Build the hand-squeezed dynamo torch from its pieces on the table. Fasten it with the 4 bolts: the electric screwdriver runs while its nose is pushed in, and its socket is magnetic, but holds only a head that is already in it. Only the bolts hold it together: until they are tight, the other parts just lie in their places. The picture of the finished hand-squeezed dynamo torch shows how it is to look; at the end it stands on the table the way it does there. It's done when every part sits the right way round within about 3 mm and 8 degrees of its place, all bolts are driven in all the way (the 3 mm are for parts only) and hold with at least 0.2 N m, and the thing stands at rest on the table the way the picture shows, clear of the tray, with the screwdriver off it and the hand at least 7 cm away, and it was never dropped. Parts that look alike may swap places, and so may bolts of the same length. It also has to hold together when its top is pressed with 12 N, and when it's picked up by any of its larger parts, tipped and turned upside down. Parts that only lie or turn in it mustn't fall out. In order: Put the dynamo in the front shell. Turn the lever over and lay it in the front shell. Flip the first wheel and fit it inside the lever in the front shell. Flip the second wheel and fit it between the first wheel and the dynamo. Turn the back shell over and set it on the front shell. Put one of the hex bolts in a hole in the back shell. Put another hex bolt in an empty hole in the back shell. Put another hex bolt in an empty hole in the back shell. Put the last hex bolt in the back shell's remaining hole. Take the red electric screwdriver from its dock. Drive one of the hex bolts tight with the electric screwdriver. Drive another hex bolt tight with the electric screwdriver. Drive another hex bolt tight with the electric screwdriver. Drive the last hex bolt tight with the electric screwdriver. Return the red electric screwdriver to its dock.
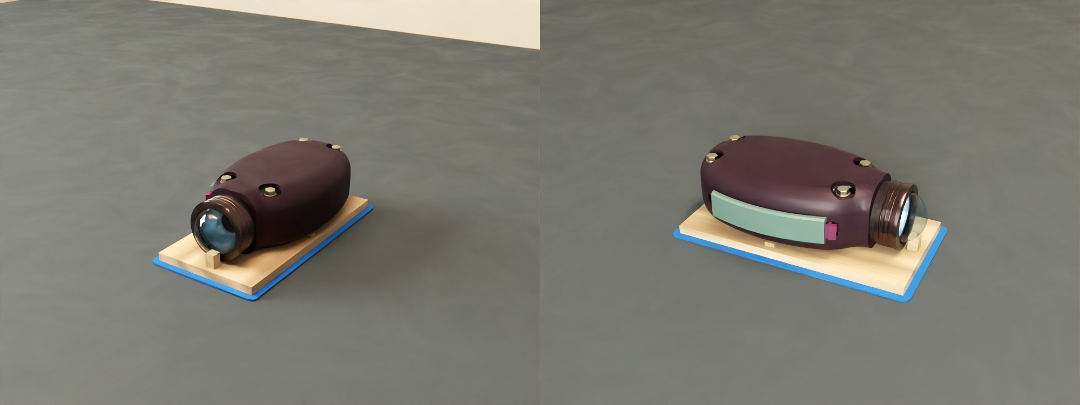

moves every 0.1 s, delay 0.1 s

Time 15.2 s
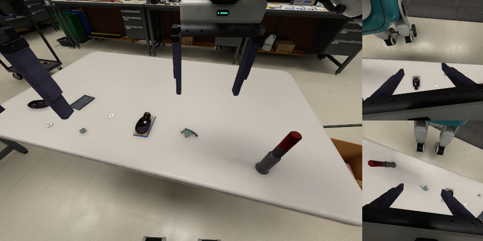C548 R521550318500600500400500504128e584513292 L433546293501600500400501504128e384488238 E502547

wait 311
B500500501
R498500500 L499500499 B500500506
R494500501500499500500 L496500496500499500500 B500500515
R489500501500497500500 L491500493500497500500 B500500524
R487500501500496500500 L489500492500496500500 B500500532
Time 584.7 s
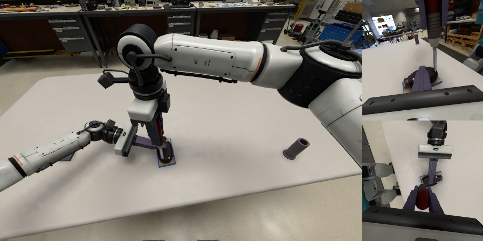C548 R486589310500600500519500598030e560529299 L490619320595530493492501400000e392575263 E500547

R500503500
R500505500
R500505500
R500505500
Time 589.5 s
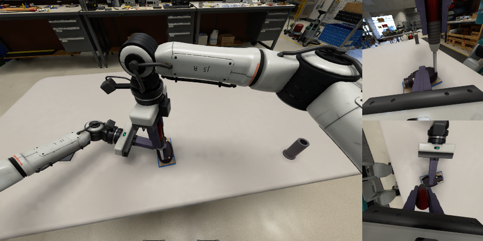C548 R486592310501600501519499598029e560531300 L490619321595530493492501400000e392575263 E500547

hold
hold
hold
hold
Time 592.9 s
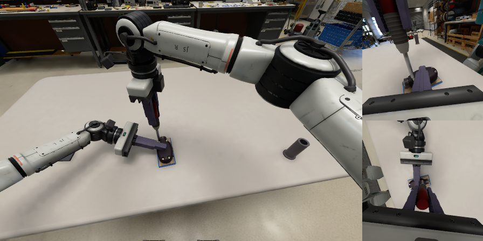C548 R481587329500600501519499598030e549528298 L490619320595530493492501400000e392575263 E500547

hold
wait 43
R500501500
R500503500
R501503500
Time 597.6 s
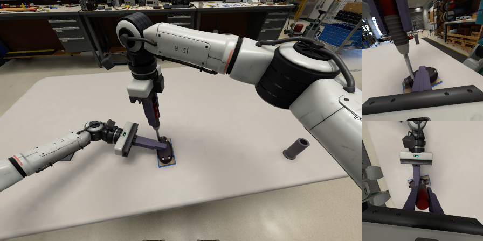C548 R480588329500600501519499598030e549529298 L490619320595530493492501400000e392575263 E500547

R501503500
R500502500
R499503500
R499504500
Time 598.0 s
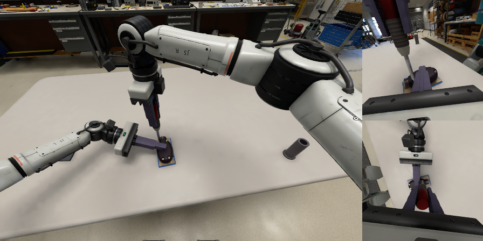C548 R481589329501600501519499598030e549529298 L490619321595530493492501400000e392575263 E500547

R500505500
R500506500
R500506500
hold
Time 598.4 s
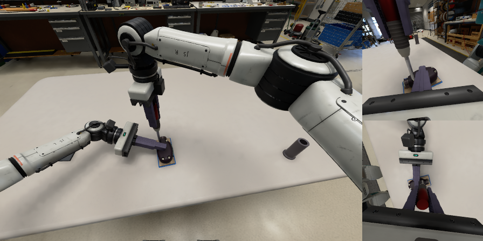C548 R481590329501600501519499598030e549529298 L490619321595530493492501400000e392575263 E500547

R500506501
hold
R500506500
hold
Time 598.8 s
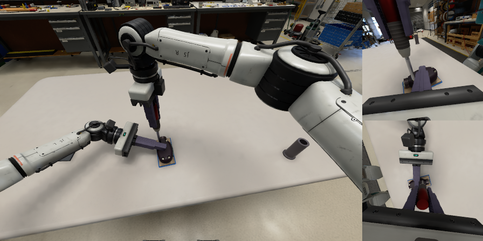C548 R481590329500600501519499598029e550530298 L490619321595530493492501400000e392575263 E500547

hold
R501505502
hold
hold
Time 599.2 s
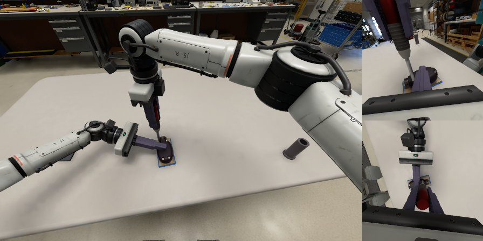C548 R481591329500600501519499598029e549530298 L490619321595530493492501400000e392575263 E500547

hold
R500505501
hold
hold
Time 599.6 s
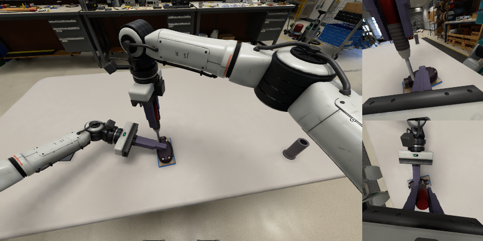C548 R481591329500600501519499598029e549530298 L490619321595530493492501400000e392575263 E500547

R500505500
hold
R500506500
hold
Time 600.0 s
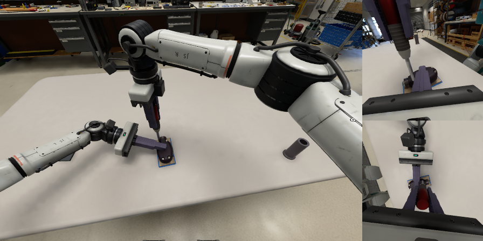C548 R481591329500600501519499598029e550530298 L490619321595530493492501400000e392575263 E500547

R500505501
R500505501
hold
hold
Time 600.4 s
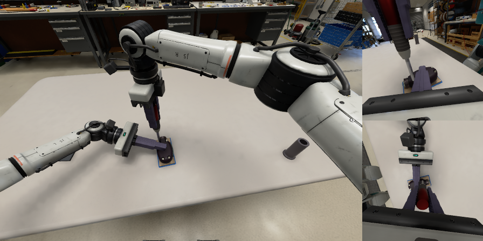C548 R481591329500600501519499598029e549530298 L490619321595530493492501400000e392575263 E500547

R500506500
hold
hold
hold
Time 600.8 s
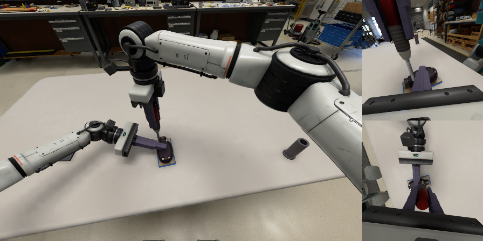C548 R481591329500600501519499598029e550530298 L490619321595530493492501400000e392575263 E500547

R500506501
hold
hold
hold
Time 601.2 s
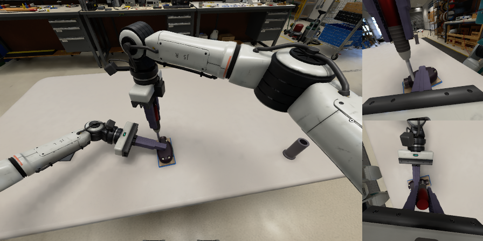C548 R481591329500600501519499598029e549530298 L490619321595530493492501400000e392575263 E500547

hold
hold
R500506501
hold
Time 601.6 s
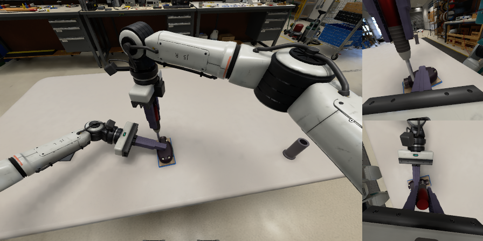C548 R481592329500600501519499598029e549530298 L490619321595530493492501400000e392575263 E500547

R500506500
hold
hold
R500506501
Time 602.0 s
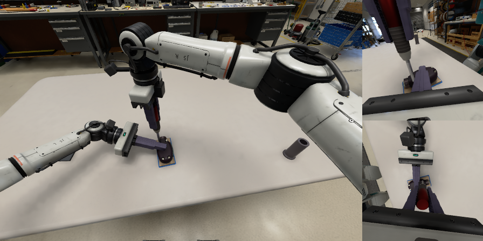C548 R481592329501600501519499598029e550530298 L490619321595530493492501400000e392575263 E500547

hold
hold
hold
hold
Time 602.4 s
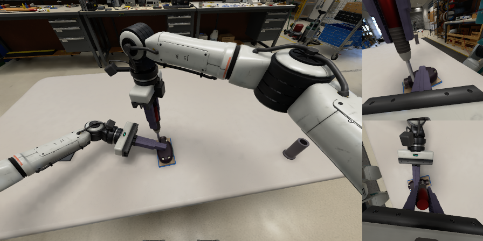C548 R481592329500600501519499598029e549531298 L490619321595530493492501400000e392575263 E500547

R500506500
hold
R500506501
hold
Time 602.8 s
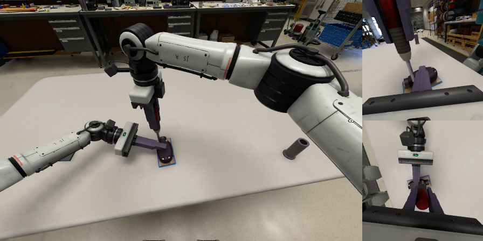C548 R481592329500600501519499598029e549531298 L490619321595530493492501400000e392575263 E500547

hold
hold
hold
hold
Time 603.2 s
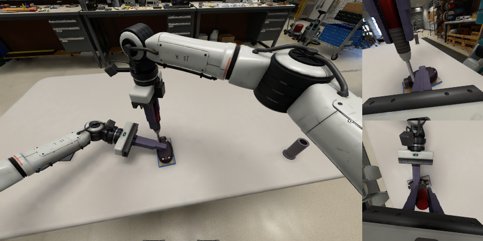C548 R481592329500600501519499598030e549531298 L490619321595530493492501400000e392575263 E500547

hold
hold
hold
hold
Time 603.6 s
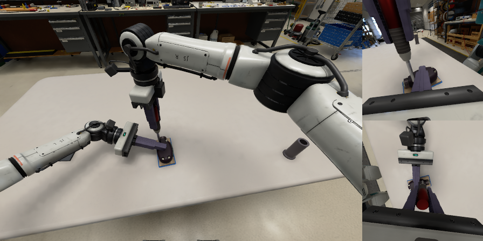C548 R481592329500600501519499598030e549531298 L490619321595530493492501400000e392575263 E500547

hold
R500503500
R500501500
R500499500
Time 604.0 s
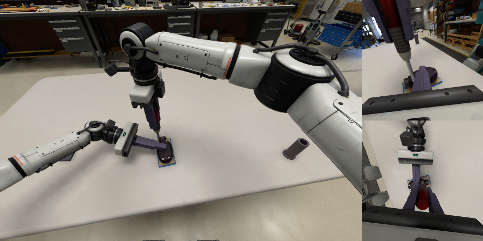C548 R481592329500600501519499598030e550530298 L490619321595530493492501400000e392575263 E500547

R500496501
R501492501
R504488501
R512488502
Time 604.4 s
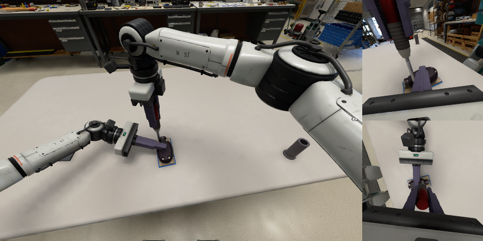C548 R481589329500600501519499598030e550529298 L490619320595530493492501400000e392575263 E500547

R517494503
R516499504
R512502502
hold
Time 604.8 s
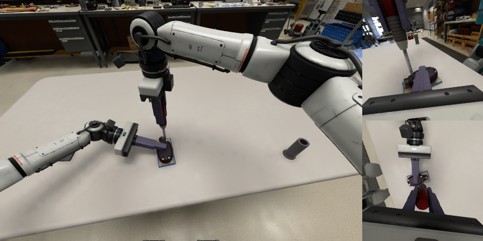C548 R488588330500600501519499598030e557528299 L490619320595530493492501400000e392575263 E500547

R502500501
hold
R499499500500500501500
hold
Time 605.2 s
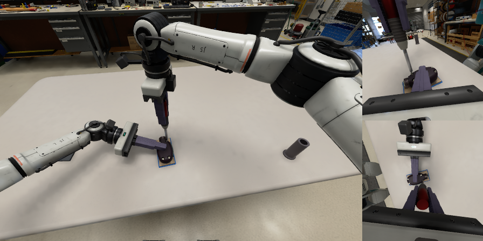C548 R488588330500600501519499598030e557529299 L490619320595530493492501400000e392575263 E500547

R500500500
hold
hold
hold
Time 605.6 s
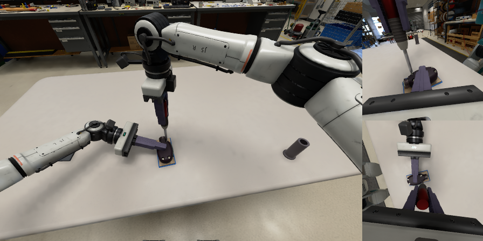C548 R488588330499600501519499598030e558529299 L490619320595530493492501400000e392575263 E500547

hold
hold
hold
R500499500
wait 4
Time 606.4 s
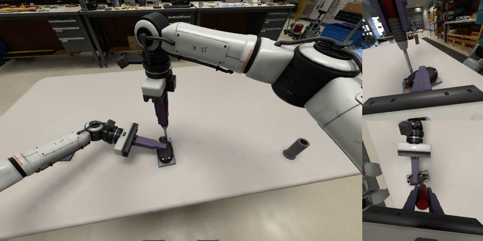C548 R488588330500600501519499598030e558529299 L490619320595530493492501400000e392575263 E500547

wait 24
R500500500
R500501500
R500502500
R500502501
R500502501
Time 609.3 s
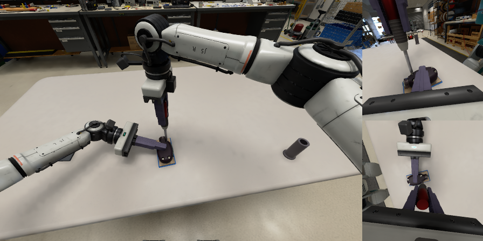C548 R488589330500600501519499598030e558529299 L490619320595530493492501400000e392575263 E500547

R500502500
R500502500
R500503500
R500503500
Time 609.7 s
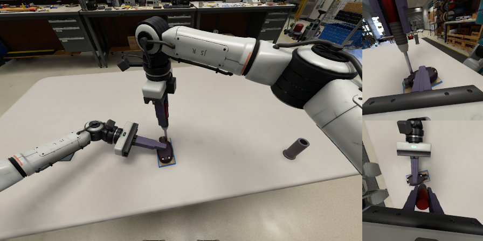C548 R488590330499600501519499598030e558530299 L490619321595530493492501400000e392575263 E500547

R500504500
hold
R500504500
R500505500
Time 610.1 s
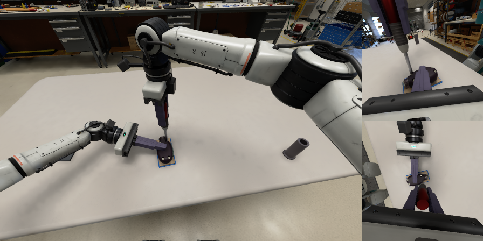C548 R488590330500600501519499598030e558530299 L490619321595530493492501400000e392575263 E500547

hold
R500505500
hold
hold
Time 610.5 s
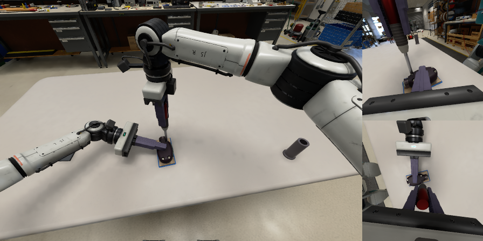C548 R488590330500600501519499598030e558530299 L490619321595530493492501400000e392575263 E500547

hold
R500505500
hold
hold
